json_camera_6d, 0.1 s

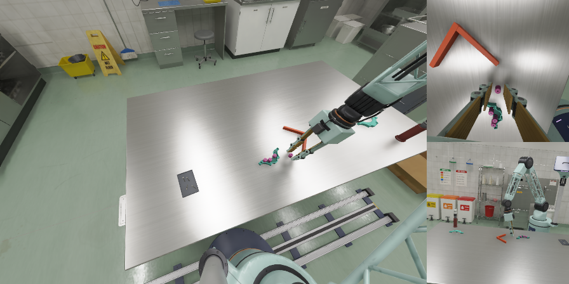R 415 57 729, -28 58 77, 18 81 -55, 36. Base. Head 38 56. Camera 666, 0 -56 -83
{"arm": {"position": [0.415, 0.057, 0.729], "rotation": [0.943, 0.014, 0.332, 0.182, 0.814, -0.551], "gripper": 0.036}, "base": [0.000, 0.000, 0.000], "head": [0.666, 0.974]}

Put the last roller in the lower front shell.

{"arm": {"position": [0.410, 0.056, 0.726], "rotation": [0.974, -0.073, 0.213, 0.182, 0.814, -0.552], "gripper": 0.036}, "base": [0.000, 0.000, 0.000], "head": [0.666, 0.974]}
